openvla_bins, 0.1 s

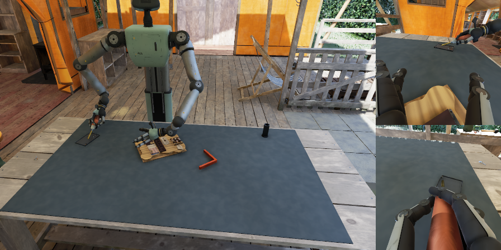R -684 3 1775, -9 85 -52, -99 -13 -3, 24, tips 0 -13 142, 23 -9 143, 0 29 148, -23 -1 145. L -334 70 1620, -97 13 19, 10 -51 85, 126, tips 0 76 145, 23 -102 130, 0 -74 147, -23 -102 129. Base. Camera 987, 0 -86 -52

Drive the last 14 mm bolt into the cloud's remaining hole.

128 130 127 127 128 129 19 128 128 128 128 128 128 128 128 128 128 128 128 128 128 128 128 128 128 255 128 128 128 128 128 128 128 128 128 128 128 128 128 128 128
